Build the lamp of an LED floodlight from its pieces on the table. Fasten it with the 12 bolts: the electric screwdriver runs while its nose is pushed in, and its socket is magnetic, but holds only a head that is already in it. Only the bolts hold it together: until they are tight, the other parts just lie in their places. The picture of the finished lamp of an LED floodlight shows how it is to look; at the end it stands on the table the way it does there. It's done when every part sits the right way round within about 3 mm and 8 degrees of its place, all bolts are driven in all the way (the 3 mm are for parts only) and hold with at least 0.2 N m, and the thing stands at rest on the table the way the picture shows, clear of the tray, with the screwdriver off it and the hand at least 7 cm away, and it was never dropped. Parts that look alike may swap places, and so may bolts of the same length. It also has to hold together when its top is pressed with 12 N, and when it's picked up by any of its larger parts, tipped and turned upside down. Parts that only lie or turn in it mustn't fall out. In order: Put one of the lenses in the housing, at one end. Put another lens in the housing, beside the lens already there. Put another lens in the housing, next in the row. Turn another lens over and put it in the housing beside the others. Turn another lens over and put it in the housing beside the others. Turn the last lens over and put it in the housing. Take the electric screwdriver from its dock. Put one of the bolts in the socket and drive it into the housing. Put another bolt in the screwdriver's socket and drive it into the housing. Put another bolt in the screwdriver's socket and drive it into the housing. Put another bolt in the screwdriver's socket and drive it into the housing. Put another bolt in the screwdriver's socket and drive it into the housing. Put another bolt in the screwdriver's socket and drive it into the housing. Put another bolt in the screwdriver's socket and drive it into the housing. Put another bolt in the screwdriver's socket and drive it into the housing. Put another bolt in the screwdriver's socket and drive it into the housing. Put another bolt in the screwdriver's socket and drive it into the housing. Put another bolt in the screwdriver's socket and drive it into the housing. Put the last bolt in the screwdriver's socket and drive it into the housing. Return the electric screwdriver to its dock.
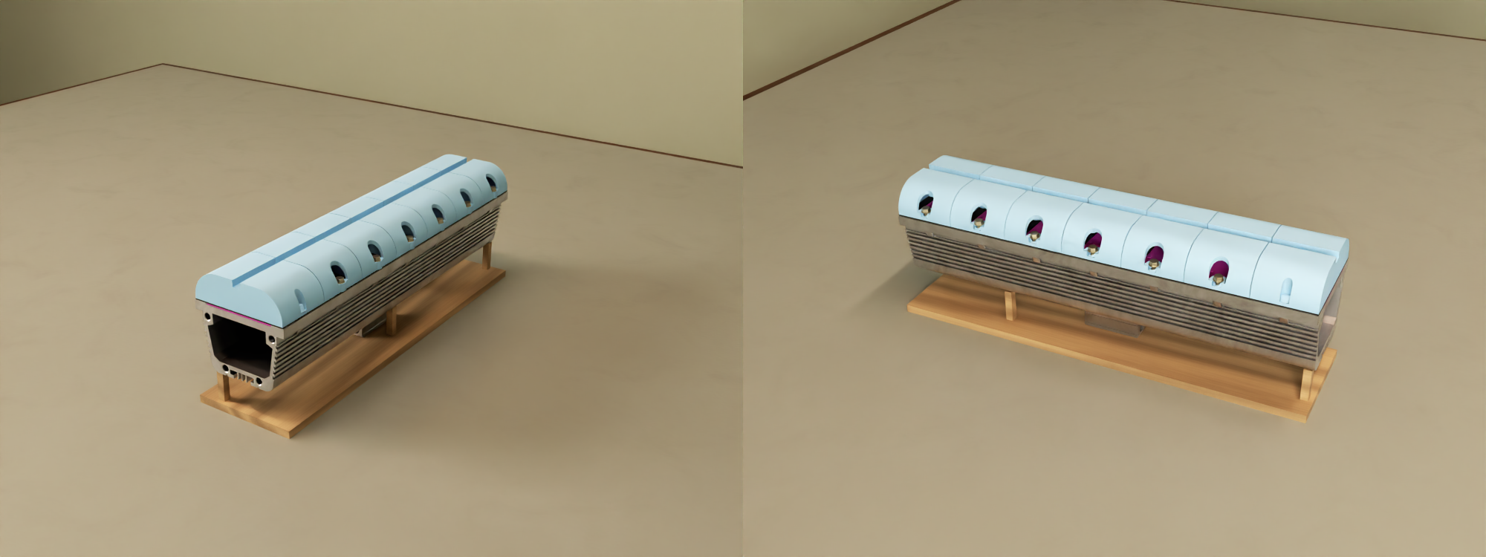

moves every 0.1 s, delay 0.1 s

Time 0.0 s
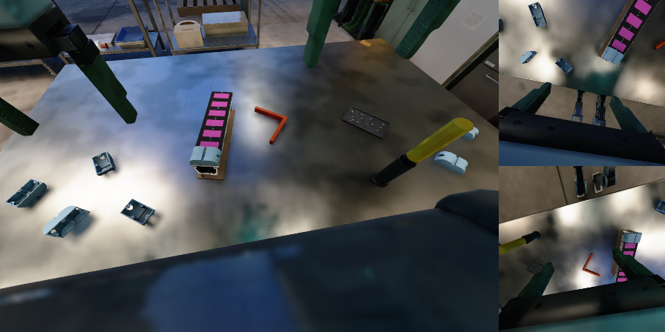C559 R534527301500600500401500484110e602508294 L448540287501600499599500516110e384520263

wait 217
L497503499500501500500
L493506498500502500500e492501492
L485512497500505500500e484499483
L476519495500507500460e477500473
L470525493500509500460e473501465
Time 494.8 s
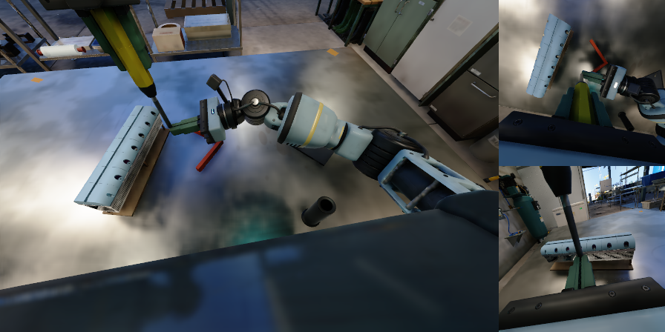C559 R452580322403517485484499599002e576576299 L452541323501600500599499516029e400507270

hold
hold
hold
hold
hold
L500500500
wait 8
R500499500500500501500
hold
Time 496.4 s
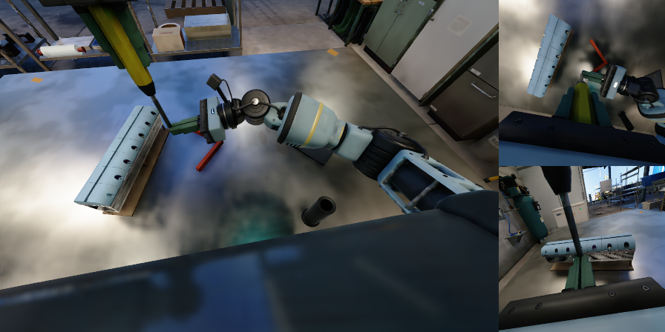C559 R452580322403517485484499599002e576576299 L452540323501600499599499516029e400507270

hold
R500499500500500500514
R500499500500500500511
hold
hold
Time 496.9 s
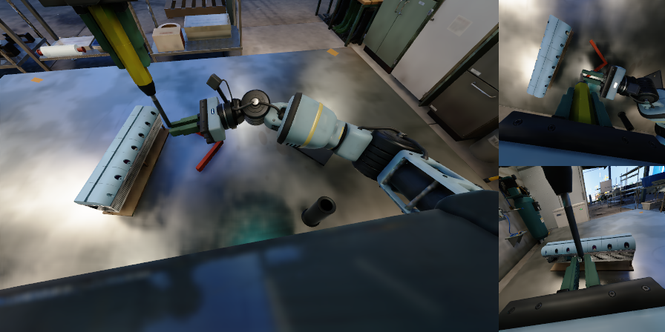C559 R452579322403516485484499599014e576576299 L452541324501600500599499516029e400507270

R502501500
R505501500 L499497499
R511500501502500499500e510494501 L495495498
R519501504505499496500 L490495495
R527504508509497493500 L483497491
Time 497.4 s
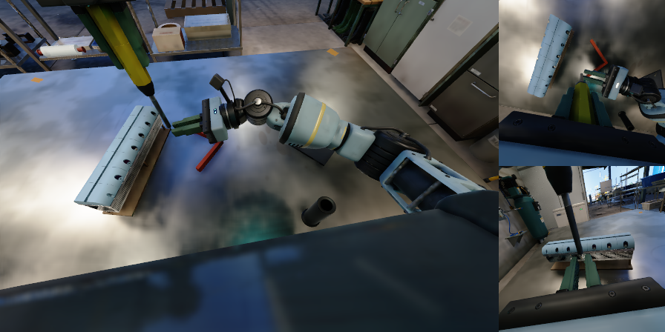C559 R455579323403517485484498599013e578576299 L451540323501600499599499516029e400507270

R534510510514495489500 L475500486e478501484
R540513512519494486500 L468502482
R546516514522492483500 L464503478
R548518516522490482500 L464504477
R548517517522489481500 L465505479
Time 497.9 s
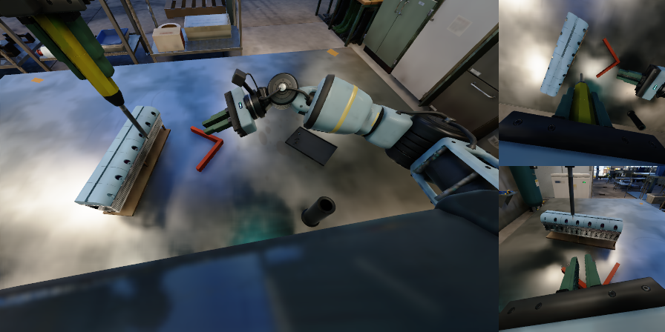C559 R474585328411543485472475593013e591565300 L436541315501600500599499516029e387509260

R547516517521487481500 L469507483e478507476
R547515518520485481500e512477501 L477506487
R548515518519484481500 L486504491
R549513517517483481500 L493503495
R549514517515482480500 L498503497
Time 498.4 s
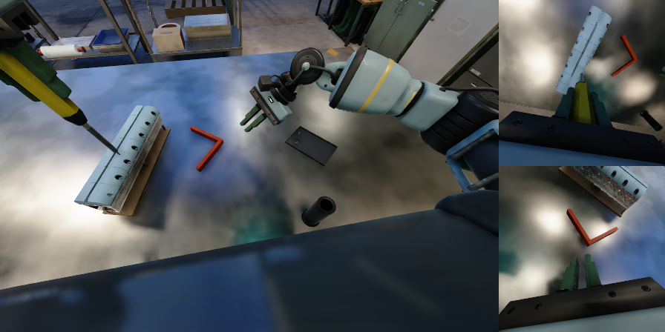C559 R501593338436576489439458567013e600554300 L422544307501600500599499516029e376513249

R548514518514482480500
R548515518513481480500
R548513517512479479500e501486501
R548512515510479479500
R546512514508481481500
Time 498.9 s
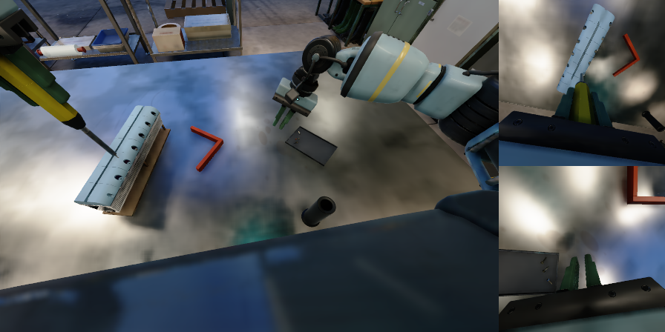C559 R528601347472596495408474530013e602547300 L421545306501600500599499516029e375513249

R540513512505484484500
R528512510504488488500
R517510507503492492500
R508507504
R503505501
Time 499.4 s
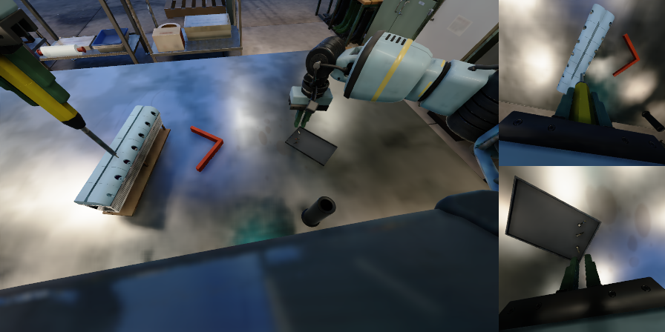C559 R546607353498600500400498502013e602545300 L421545306501600500599499516029e375513249

hold
R500501500
hold
hold
hold
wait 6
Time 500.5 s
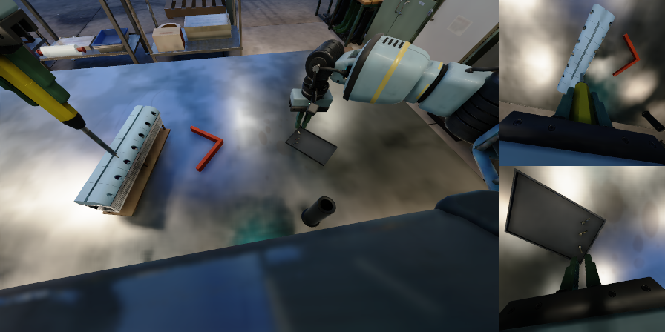C559 R547609353499600500400499502013e602545300 L421545306501600500599499516029e375513249

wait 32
R500500498 L502499500
R500501496 L506501500
R501502494 L507503499
R501502491 L506506499
R500502490 L504508500
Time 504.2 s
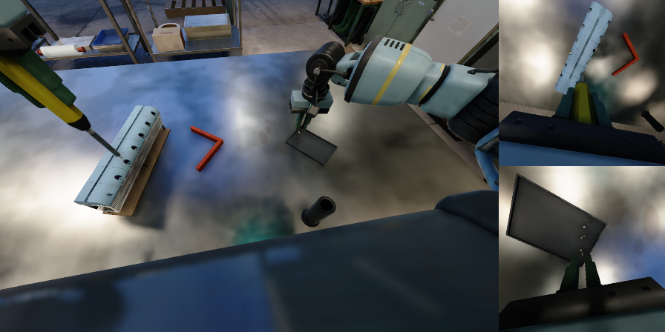C559 R547609351499600500400499502013e603545300 L423546306501600500599499516029e376514249

R499502489 L502509500
R499502490 L500508500
R499503492 L499505499
R500504495 L499502500
R500505499 L500501500
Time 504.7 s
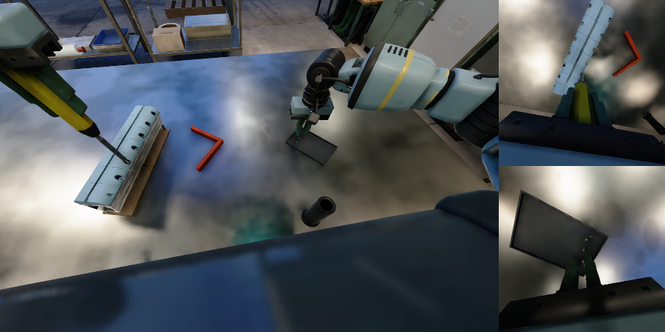C559 R546611346499600501400499502013e606546298 L424551306501600500599499516029e375516250

R500504500
R500504499 L501500500
R500503499500500499495 L500500500
L500501500
R499500500500500500497
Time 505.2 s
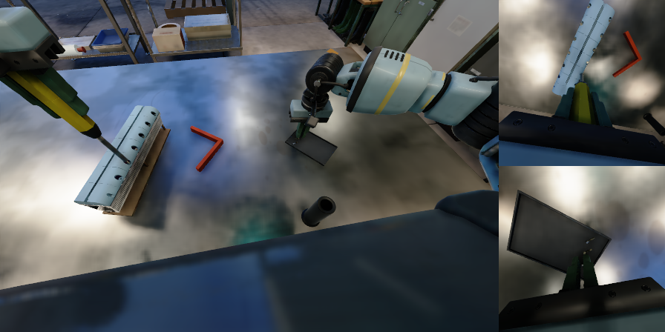C559 R547613346500600500400500502007e606547298 L424552306501600500599499516029e375516250

R500500500 L500500499
R500500500500500500497
hold
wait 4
R501499500
R501497500
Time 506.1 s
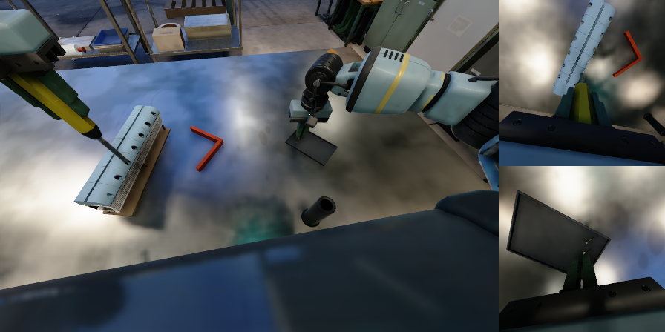C559 R546613346500600500400500502006e606547298 L424552306501600500599499516029e375516249

R501495499 L500499500
R501495498
R503496497e504494498
R507497494
R509499492
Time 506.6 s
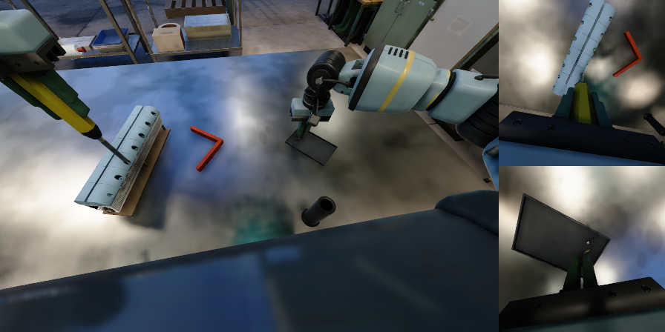C559 R547611345500600500400500501006e607546298 L424552306501600500599499516029e375516249

R508502491
R506503494
R503504496
R500504498
R500504499
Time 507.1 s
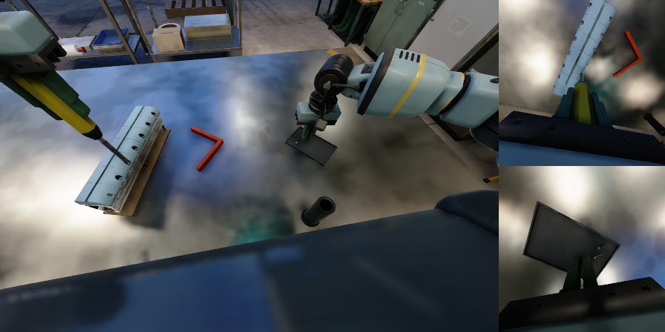C559 R551612342500600500400500502006e611546295 L424552306501600500599499516029e375516249

R500503499500500500507
hold
hold
hold
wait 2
R500498500
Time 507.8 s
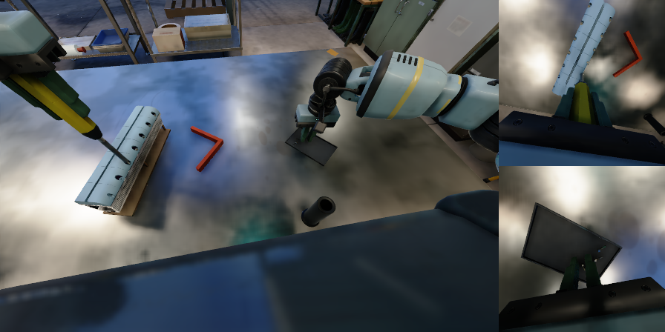C559 R551613341500600500400500502013e611546295 L424552306501600500599499516029e375516249

R500496500
R500495502500500500497
R500494506500499500500
R501494510
R501496512
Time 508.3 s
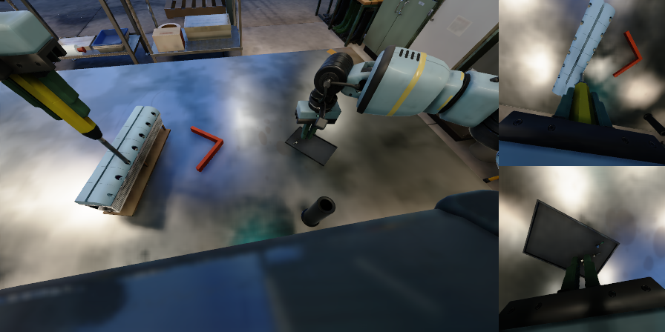C559 R551610343500600500400500501010e611545296 L424552306501600500599499516029e375516249

R501498512
R500498510500499500500
R500498506
hold
R500500501
